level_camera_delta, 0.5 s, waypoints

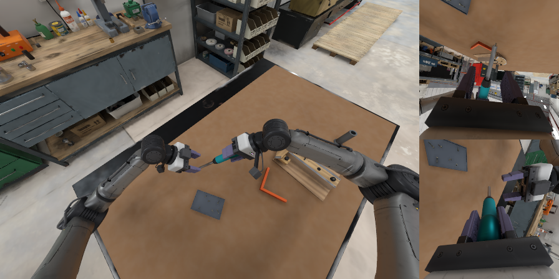R 73 473 208, -69 72 -5, -72 -69 -1, 35. L -56 527 199, 72 69 0, -3 4 100, 50. Base. Head 0 60. Camera 765, 0 87 50, 100 0 0

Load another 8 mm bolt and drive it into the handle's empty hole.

R500499500500500500465 L500500500 B500500500
